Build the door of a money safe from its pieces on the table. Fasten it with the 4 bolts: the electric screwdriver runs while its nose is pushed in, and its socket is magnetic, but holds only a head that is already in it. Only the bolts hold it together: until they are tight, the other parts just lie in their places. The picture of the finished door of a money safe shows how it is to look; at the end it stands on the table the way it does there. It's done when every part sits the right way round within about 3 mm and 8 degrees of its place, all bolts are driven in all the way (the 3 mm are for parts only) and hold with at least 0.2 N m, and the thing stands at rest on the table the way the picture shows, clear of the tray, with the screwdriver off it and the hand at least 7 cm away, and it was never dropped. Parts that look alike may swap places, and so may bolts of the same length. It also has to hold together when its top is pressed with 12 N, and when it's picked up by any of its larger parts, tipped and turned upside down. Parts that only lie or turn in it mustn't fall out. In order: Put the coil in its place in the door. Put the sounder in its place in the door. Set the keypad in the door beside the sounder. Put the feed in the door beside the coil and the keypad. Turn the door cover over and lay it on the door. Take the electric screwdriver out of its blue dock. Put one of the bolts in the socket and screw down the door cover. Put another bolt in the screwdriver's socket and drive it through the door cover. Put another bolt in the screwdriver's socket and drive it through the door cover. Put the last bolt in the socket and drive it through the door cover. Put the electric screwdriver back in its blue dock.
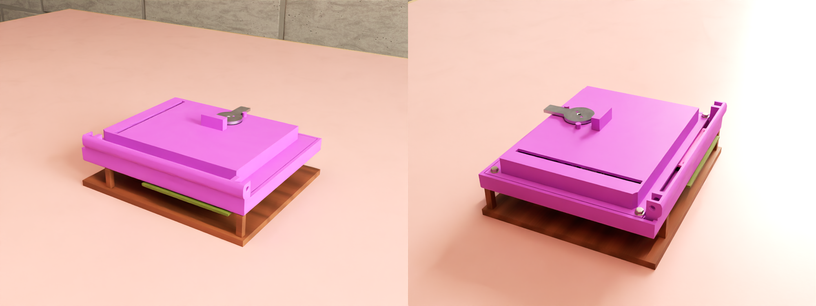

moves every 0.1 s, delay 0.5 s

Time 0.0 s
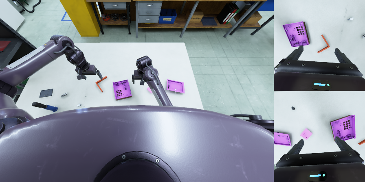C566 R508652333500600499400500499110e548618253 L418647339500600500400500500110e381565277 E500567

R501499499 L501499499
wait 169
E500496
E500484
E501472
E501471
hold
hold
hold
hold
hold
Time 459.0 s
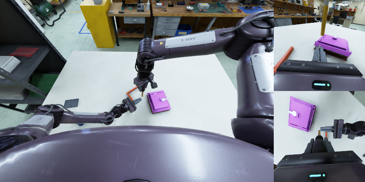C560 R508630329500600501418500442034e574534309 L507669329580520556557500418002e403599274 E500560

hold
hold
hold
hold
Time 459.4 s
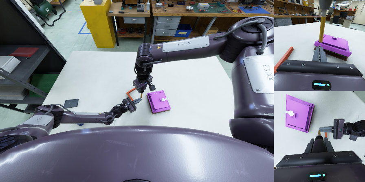C560 R507634329500600501418500442034e573536309 L507669329580520556557500418002e403598274 E500560

hold
hold
hold
hold
R500499498
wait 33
R501499499
hold
R500501499
R499502499
R499503500
R500502500
R500501499
hold
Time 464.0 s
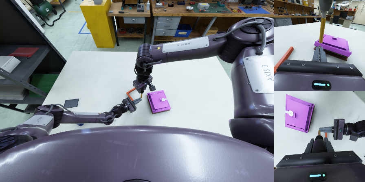C560 R507635329500600501418500442034e573536309 L507669329580520556557500418002e403598274 E500560

hold
hold
hold
hold
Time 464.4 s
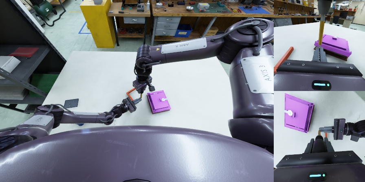C560 R507636329500600501418500442034e572537310 L507669329580520556557500418002e403598274 E500560

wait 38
R501500499
R501501498
R501502498
R500501499
R500500500
hold
hold
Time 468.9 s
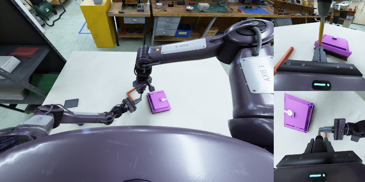C560 R507637329500600501418500442034e572537310 L507669329580520556557500418002e403598274 E500560

R500499498
R501499497
hold
R502499499
